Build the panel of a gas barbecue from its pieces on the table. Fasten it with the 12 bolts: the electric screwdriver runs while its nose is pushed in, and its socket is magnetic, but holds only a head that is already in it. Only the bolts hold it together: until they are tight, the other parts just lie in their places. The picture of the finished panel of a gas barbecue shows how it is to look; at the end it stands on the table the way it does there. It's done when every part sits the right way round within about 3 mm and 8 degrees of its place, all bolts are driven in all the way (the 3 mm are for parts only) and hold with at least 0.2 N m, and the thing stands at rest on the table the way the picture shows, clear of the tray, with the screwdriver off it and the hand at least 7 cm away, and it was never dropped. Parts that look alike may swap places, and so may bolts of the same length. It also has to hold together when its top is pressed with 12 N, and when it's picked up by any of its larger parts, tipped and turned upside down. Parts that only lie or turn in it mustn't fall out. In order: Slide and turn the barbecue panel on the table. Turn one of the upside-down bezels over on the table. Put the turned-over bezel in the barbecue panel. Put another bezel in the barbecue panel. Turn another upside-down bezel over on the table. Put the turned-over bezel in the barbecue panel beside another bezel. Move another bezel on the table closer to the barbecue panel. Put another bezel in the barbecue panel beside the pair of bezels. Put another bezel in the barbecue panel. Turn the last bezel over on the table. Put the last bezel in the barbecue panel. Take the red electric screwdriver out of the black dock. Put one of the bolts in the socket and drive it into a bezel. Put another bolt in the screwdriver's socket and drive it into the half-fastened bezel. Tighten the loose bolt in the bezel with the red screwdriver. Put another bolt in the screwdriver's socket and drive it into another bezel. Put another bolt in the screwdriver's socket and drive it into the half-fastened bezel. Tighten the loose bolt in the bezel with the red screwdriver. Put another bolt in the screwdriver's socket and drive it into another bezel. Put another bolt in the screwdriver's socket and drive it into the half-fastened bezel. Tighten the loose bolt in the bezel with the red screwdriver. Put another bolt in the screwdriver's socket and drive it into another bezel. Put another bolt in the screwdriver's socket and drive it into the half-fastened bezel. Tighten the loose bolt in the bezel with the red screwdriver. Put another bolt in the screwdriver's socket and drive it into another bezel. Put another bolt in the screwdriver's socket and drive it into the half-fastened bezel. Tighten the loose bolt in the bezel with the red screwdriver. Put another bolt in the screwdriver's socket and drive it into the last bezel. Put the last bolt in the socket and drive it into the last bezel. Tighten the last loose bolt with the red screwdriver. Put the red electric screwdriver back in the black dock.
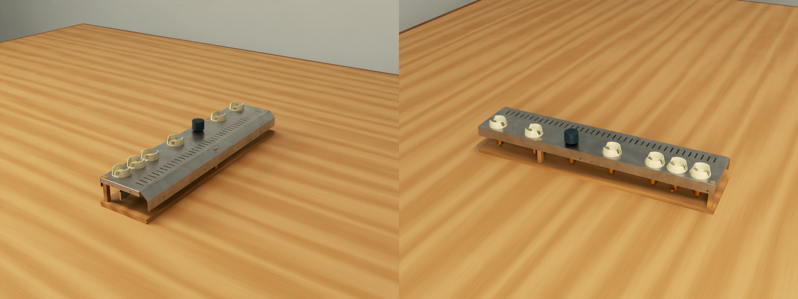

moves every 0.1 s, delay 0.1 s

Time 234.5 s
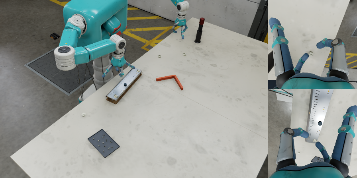C544 R482738527500600500542500409030t500478611i595500610m500522611r404500608e423678485 L592759674500600500402500481034t500523611i592500612m500476611r405500610e550685730

L519507525i505500495
L513504517500499499500
L507502509
L502499504501499500500i503500497
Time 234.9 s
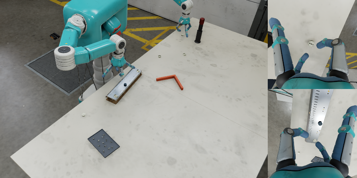C544 R482738527500600500542500409030t500478611i595500610m500522611r404500608e423678485 L601763685500600500402500479034t500523611i593500612m500476611r405500610e549687731

Li503500497
hold
hold
hold
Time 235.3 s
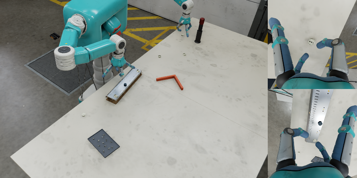C544 R482738527500600500542500409030t500478611i595500610m500522611r404500608e423678485 L601763686500600500402500478034t500523611i593500612m500476611r405500610e549687731

hold
hold
hold
hold
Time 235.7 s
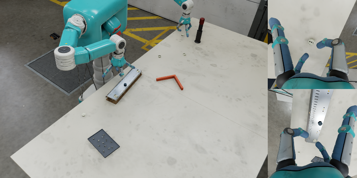C544 R482738527500600500542500409030t500478611i595500610m500522611r404500608e423678485 L601763686500600500402500478034t500523611i593500612m500476611r405500610e549687731

hold
hold
hold
hold
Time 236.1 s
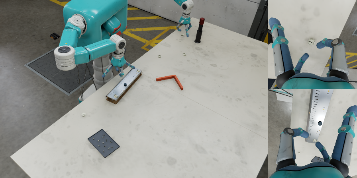C544 R482738527500600500542500409030t500478611i595500610m500522611r404500608e423678485 L601763686500600500402500478034t500523611i593500612m500476611r405500610e549687731

hold
hold
hold
hold
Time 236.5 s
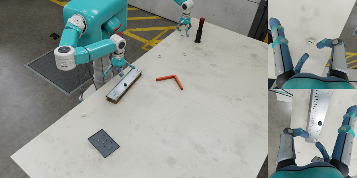C544 R482738527500600500542500409030t500478611i595500610m500522611r404500608e423678485 L601763686500600500402500478034t500523611i593500612m500476611r405500610e549687731

hold
hold
hold
hold
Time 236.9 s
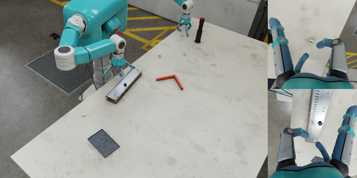C544 R482738527500600500542500409030t500478611i595500610m500522611r404500608e423678485 L601763686500600500402500478034t500523611i593500612m500476611r405500610e549687731

hold
hold
hold
hold
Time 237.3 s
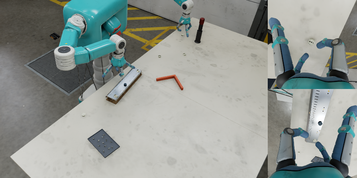C544 R482738527500600500542500409030t500478611i595500610m500522611r404500608e423678485 L601763686500600500402500478034t500523611i593500612m500476611r405500610e549687731

hold
hold
hold
hold
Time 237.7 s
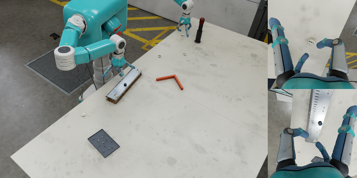C544 R482738527500600500542500409030t500478611i595500610m500522611r404500608e423678485 L601763686500600500402500478034t500523611i593500612m500476611r405500610e549687731

hold
hold
hold
hold
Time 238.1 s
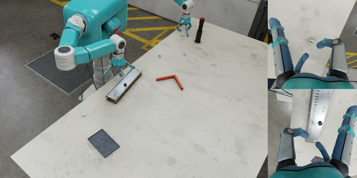C544 R482738527500600500542500409030t500478611i595500610m500522611r404500608e423678485 L601763686500600500402500478034t500523611i593500612m500476611r405500610e549687731

hold
hold
hold
hold
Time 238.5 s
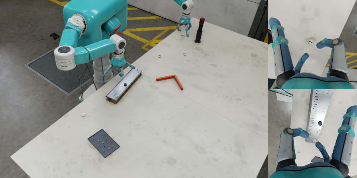C544 R482738527500600500542500409030t500478611i595500610m500522611r404500608e423678485 L601763686500600500402500478034t500523611i593500612m500476611r405500610e549687731

hold
hold
hold
hold
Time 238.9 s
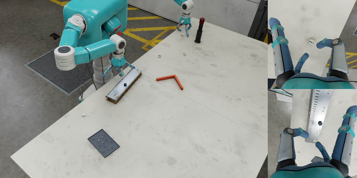C544 R482738527500600500542500409030t500478611i595500610m500522611r404500608e423678485 L601763686500600500402500478034t500523611i593500612m500476611r405500610e549687731

hold
hold
hold
hold
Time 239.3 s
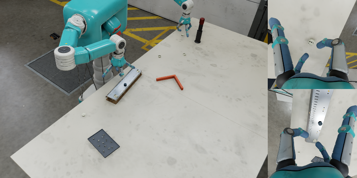C544 R482738527500600500542500409030t500478611i595500610m500522611r404500608e423678485 L601763686500600500402500478034t500523611i593500612m500476611r405500610e549687731

hold
hold
hold
hold
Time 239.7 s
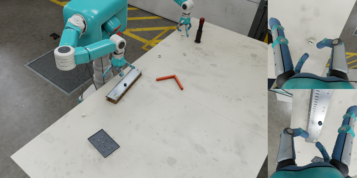C544 R482738527500600500542500409030t500478611i595500610m500522611r404500608e423678485 L601763686500600500402500478034t500523611i593500612m500476611r405500610e549687731

hold
hold
hold
hold
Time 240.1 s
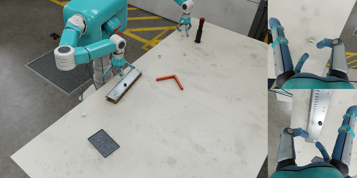C544 R482738527500600500542500409030t500478611i595500610m500522611r404500608e423678485 L601763686500600500402500478034t500523611i593500612m500476611r405500610e549687731

hold
hold
hold
hold
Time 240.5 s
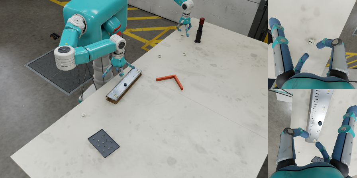C544 R482738527500600500542500409030t500478611i595500610m500522611r404500608e423678485 L601763686500600500402500478034t500523611i593500612m500476611r405500610e549687731

hold
hold
hold
hold
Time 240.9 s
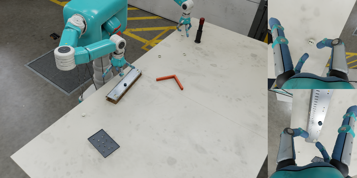C544 R482738527500600500542500409030t500478611i595500610m500522611r404500608e423678485 L601763686500600500402500478034t500523611i593500612m500476611r405500610e549687731

hold
hold
hold
hold
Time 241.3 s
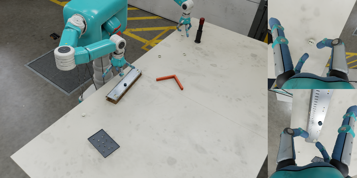C544 R482738527500600500542500409030t500478611i595500610m500522611r404500608e423678485 L601763686500600500402500478034t500523611i593500612m500476611r405500610e549687731

hold
hold
hold
hold
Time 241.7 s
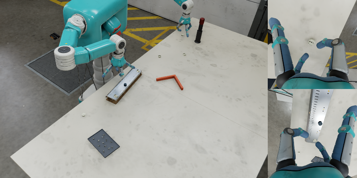C544 R482738527500600500542500409030t500478611i595500610m500522611r404500608e423678485 L601763686500600500402500478034t500523611i593500612m500476611r405500610e549687731

hold
hold
hold
hold
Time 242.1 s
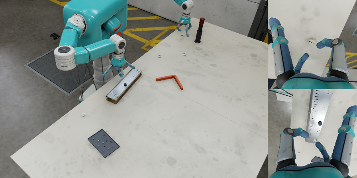C544 R482738527500600500542500409030t500478611i595500610m500522611r404500608e423678485 L601763686500600500402500478034t500523611i593500612m500476611r405500610e549687731

hold
hold
hold
hold
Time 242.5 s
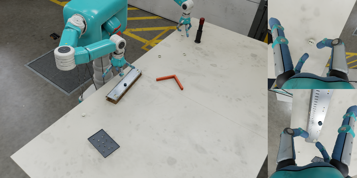C544 R482738527500600500542500409030t500478611i595500610m500522611r404500608e423678485 L601763686500600500402500478034t500523611i593500612m500476611r405500610e549687731

hold
hold
hold
hold
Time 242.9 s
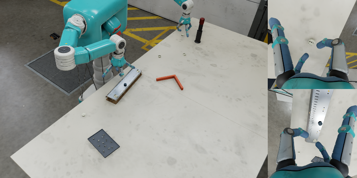C544 R482738527500600500542500409030t500478611i595500610m500522611r404500608e423678485 L601763686500600500402500478034t500523611i593500612m500476611r405500610e549687731

hold
hold
hold
hold
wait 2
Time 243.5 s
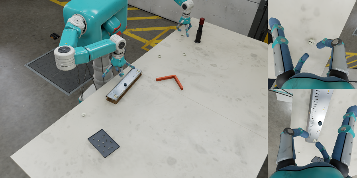C544 R482738527500600500542500409030t500478611i595500610m500522611r404500608e423678485 L601763686500600500402500478034t500523611i593500612m500476611r405500610e549687731

hold
hold
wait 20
L500502500
L500506499
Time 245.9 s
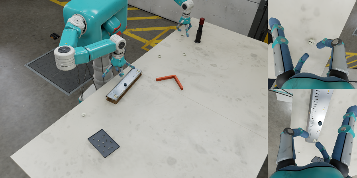C544 R482738527500600500542500409030t500478611i595500610m500522611r404500608e423678485 L601763686500600500402500478034t500523611i593500612m500476611r405500610e549687731

L500511499
L501516498
L500517498e503506495
L500514499
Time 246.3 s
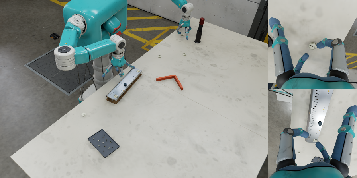C544 R482738527500600500542500409030t500478611i595500610m500522611r404500608e423678485 L602769685499600500402500478034t500523611i593500612m500476611r405500610e550690730

L500510499
L499507500
L499503501i502500498
Li502500498
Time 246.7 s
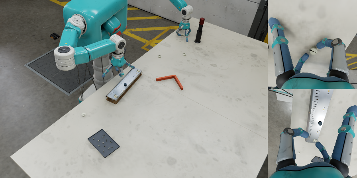C544 R482738527500600500542500409030t500478611i595500610m500522611r404500608e423678485 L602773685500600500402500478033t500523611i593500611m500476611r405500610e551692728

Li504500496
Lt500496501i504500497m500504501
hold
Lr499500499
Lt500497500m500505500
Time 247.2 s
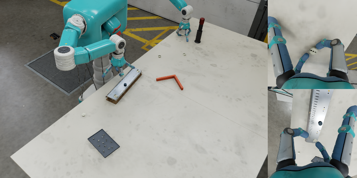C544 R482738527500600500542500409030t500478611i595500610m500522611r404500608e423678485 L602773685500600500402500478029t500521611i596500609m500478611r405500610e551692728

Lt500497500
L499502501m500504500
Lt500497501m500504501
Lt500497501m500504501
Lt500497501m500504501
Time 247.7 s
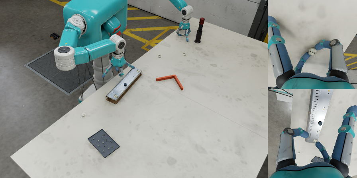C544 R482738527500600500542500409030t500478611i595500610m500522611r404500608e423678485 L602773685500600500402500478021t500517611i596500608m500483611r406500610e551692728

Lt500500499i499500501m500502499
Lt500499498i497500503m500504497r501500500
Li495500504r503500502
Lt500498500i495500504m500504499r503500503
Li495500504r503500502
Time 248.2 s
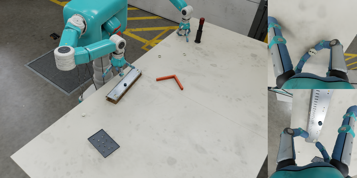C544 R482738527500600500542500409030t500478611i595500610m500522611r404500608e423678485 L602773685500600500402500478019t500517609i595500610m500484609r407500612e551692728

Li495500504r503500502
Li495500504
Li495500504r505500504
hold
L499501501500500500500i495500504
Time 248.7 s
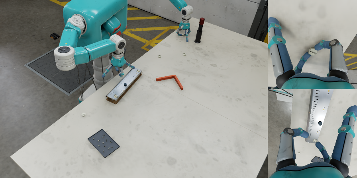C544 R482738527500600500542500409030t500478611i595500610m500522611r404500608e423678485 L602773685500600500402500478019t500517610i593500611m500484610r408500612e551692728

hold
Li495500504r504500503
hold
Lt500496498m500506497
Lt500495498m500507496r505500504
L499500501i495500504m500508496
L498498500
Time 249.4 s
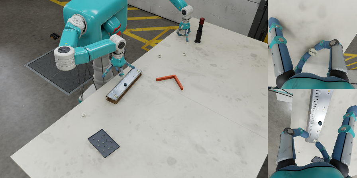C544 R482738527500600500542500409030t500478611i595500610m500522611r404500608e423678485 L602773685500600500403500478018t500516610i593500611m500485610r408500612e551692728

L499494500t500495497i494500504r507500505
L501490501500499500500i493500505
L505488502500498500500
L511489505500496500500i494500504r504500502
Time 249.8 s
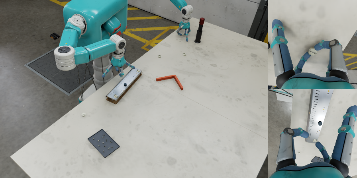C544 R482738527500600500542500409030t500478611i595500610m500522611r404500608e423678485 L602771685500600500403500477018t500516610i588500615m500485610r413500616e551691729

L516493507500495500500i494500503r504500502
L518499508500495500500i495500503r504500502
L515503507500495500500i496500502r505500503
L508506504i495500502r505500502
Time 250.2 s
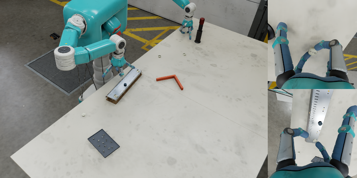C544 R482738527500600500542500409030t500478611i595500610m500522611r404500608e423678485 L608769688500600500404500471018t500516610i581500619m500485610r418500619e552691726

L503506502i496500502
L500504501i496500502
L500504501r504500502
hold
